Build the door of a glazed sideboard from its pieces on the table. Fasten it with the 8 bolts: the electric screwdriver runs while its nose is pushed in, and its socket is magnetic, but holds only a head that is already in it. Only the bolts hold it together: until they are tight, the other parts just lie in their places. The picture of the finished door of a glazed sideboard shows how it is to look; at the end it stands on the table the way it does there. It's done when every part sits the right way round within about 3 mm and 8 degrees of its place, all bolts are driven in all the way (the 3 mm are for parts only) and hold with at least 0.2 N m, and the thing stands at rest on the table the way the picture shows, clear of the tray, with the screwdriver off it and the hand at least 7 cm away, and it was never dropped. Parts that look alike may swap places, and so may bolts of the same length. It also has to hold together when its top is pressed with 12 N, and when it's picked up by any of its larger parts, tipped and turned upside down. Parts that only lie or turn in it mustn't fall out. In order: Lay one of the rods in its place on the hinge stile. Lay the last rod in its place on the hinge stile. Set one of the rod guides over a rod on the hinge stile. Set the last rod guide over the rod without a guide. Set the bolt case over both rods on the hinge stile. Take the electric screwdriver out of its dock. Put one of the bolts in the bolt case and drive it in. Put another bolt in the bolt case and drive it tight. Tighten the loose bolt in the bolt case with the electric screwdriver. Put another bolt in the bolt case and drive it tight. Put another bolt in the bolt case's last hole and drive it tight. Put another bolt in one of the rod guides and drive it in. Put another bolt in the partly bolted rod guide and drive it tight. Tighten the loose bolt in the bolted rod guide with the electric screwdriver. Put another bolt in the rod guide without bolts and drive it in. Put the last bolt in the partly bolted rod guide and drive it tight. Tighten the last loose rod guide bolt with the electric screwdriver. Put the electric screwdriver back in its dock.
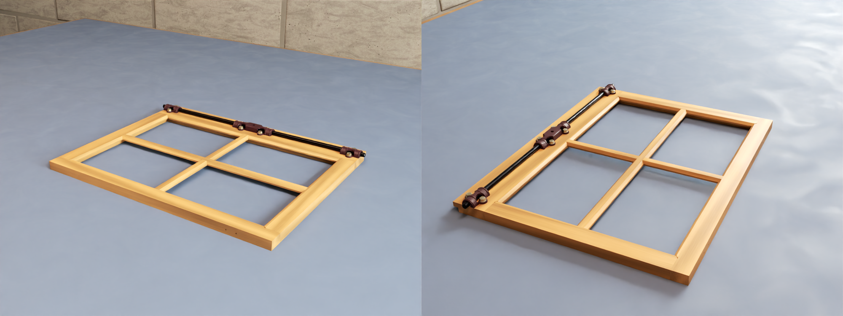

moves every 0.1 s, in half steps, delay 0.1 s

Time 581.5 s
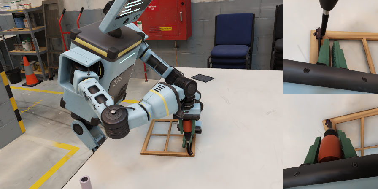C525 R531658484500600501402500520038e463615448 L528684491467556424408501540008e532645608

R500508500
hold
hold
Re498538515
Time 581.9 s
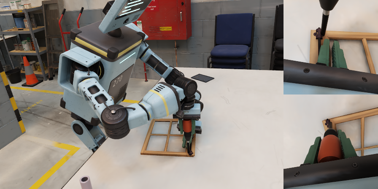C525 R531658484500600501402500520038e463615448 L528684491467556424408500540008e532645608

hold
R499506498
R501500498e498492494
R501498498
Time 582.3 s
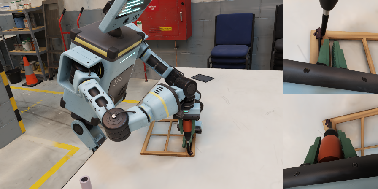C525 R531658484500600501402500520038e463619449 L528684491467556424408500540008e531645608

R501494498e500484492
R501490498
R501486498
R502484499
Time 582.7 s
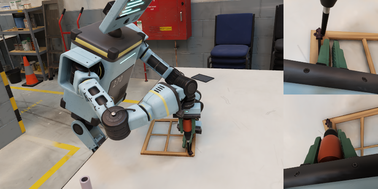C525 R531656483500600501402500520038e463616448 L528684491467556424408500540008e532645608

R502486501
R502488501e501488498
R500490500
R499490498e500482494
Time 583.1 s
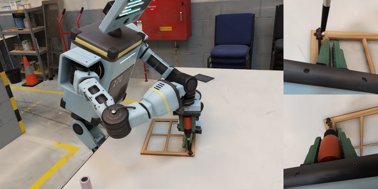C525 R531654484500600501402500520038e464614448 L528684491467556424408500540008e532645608

R500490500
R502490499e501484496
hold
hold
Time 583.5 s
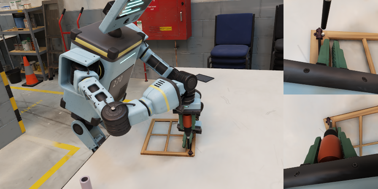C525 R531652484500600501402500520038e464611447 L528684491467556424408500540008e532645608

hold
hold
hold
hold
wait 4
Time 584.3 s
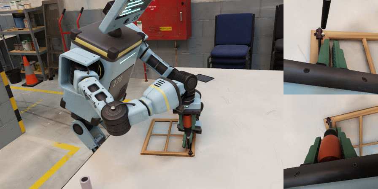C525 R531652483500600501402500520038e464611447 L528684491467556424408500540008e532645608

hold
hold
hold
hold
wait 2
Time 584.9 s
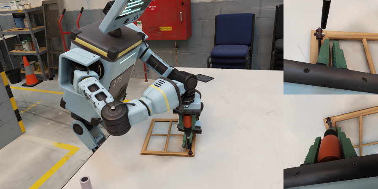C525 R531652483500600501402500520038e464611447 L528684491467556424408500540008e532645608

hold
hold
hold
hold
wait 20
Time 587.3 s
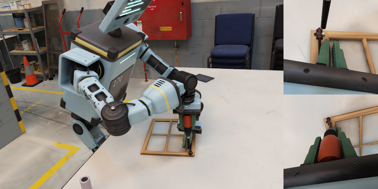C525 R531652483500600501402500520038e464611447 L528684491467556424408500540008e532645608

hold
hold
hold
hold
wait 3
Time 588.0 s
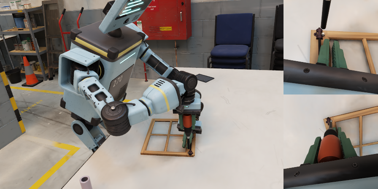C525 R531652483500600501402500520038e464611447 L528684491467556424408500540008e532645608

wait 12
R500490500 L501506502
R500476500 L501496504
R509464502e511474501 L502480508
R520460505e520460505 L503466512
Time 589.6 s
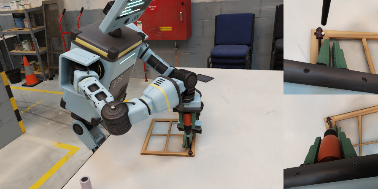C525 R532648484500600501402500520038e465609447 L529682492467557425408500540008e533644609

R522468504 L512468536504484499500
R516482504 L522478566510464497500
R509490502 L528484588512454499500e514510596
L528488594512450499500
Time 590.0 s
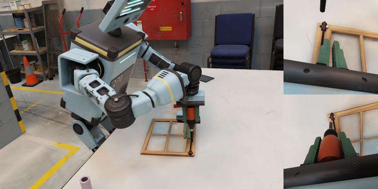C525 R535643484500600501402500520038e468604449 L533676505485562423402500518008e537643625

L531492597515444500500
L534492603515440502500
L537496606515438502500
R501498502 L537496604516438504500
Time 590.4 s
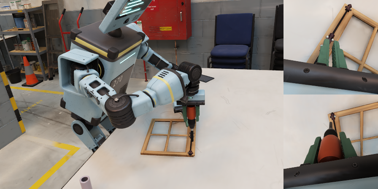C525 R535643484500600501402500520038e469605448 L541674528518570431403500474008e532649642

L535498604514440506500
L534504607515440508500e479508543
L534506609515438510500
L535506611513438511500
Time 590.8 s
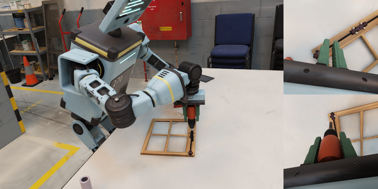C525 R535643484500600501402500520038e469604449 L548674552541578453425499434008e527651652

L535504611511438511500
L532502609510438514500e493494533
L528502610508440514500e512472542
L523502614508440514500e523450554
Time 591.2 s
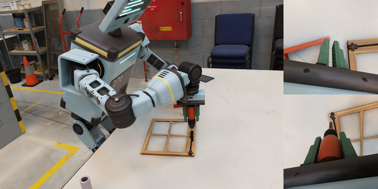C525 R535643484500600501402500520038e469605449 L555674576550584479463499407008e525649661

R500498500 L524504616507438517500e525436560
L523506614503438518500e517434562
L523506614501438518500
L521502613500440516500e487460559
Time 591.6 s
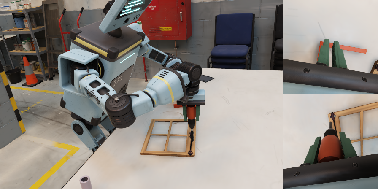C525 R535643484500600501402500520038e469605449 L560675601543590503509499400008e528636675

L518502609498440515500
L518502603496440516500
L519500600494440514500
L522498602493440512500
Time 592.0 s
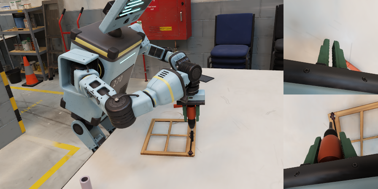C525 R535643484500600501402500520038e469605449 L564675625527595516553499415008e523627688

L522498604491440513500
L522500602489440511500
L517502601488440509500
L514504602488440508500
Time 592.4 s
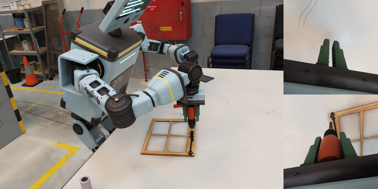C525 R535643484500600501402500520038e469605449 L569675648510598517586500448008e517613699

L515504602487442506500
L517506601487442506500
L519510599485440504500
L523514597485440500500
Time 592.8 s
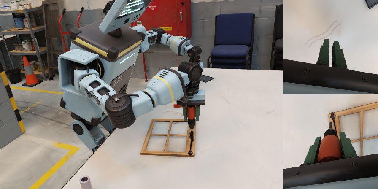C525 R535643484500600501402500520038e469605449 L572677670500600509600501492008e513594705

L525516597485442498500
L524520595485442498500
L523520591486444495500
L518520582488450495500
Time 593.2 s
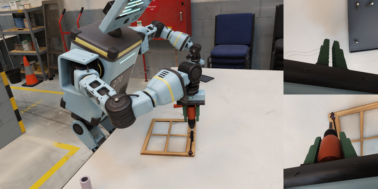C525 R535643484500600501402500520038e469605449 L578681691500600497593501537008e512587705

L517516570493458496500
L515514556495466495500
L512510542495474495500
L508506529497484497500
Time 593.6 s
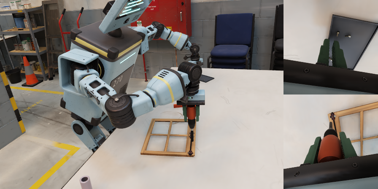C525 R535643484500600501402500520038e469605449 L581684704505600492580500560008e512589705

L504504515500492500500
hold
L500500500500500500500
hold
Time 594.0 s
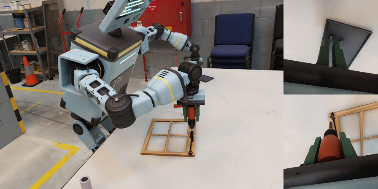C525 R535643484500600501402500520038e469605449 L582685706506600492577501563008e512591705

hold
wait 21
L498502501
L498504501
L498506501
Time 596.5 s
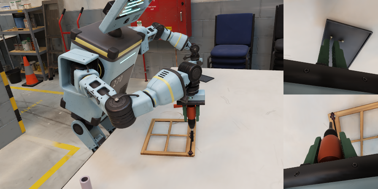C525 R535643484500600501402500520038e469605449 L582685706506600492577500563008e512591705

L498506501
L498506501
L498508501
L500508500
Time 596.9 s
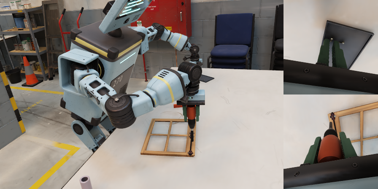C525 R535643484500600501402500520038e469605449 L581686706506600492577500563008e512592705

hold
L500502500
L500504500
hold
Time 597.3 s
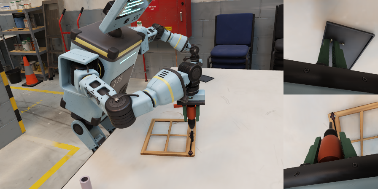C525 R535643484500600501402500520038e469605449 L581687706506600492577500563008e512593705

L499504498
hold
L500500500
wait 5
L500500500500500500497
hold
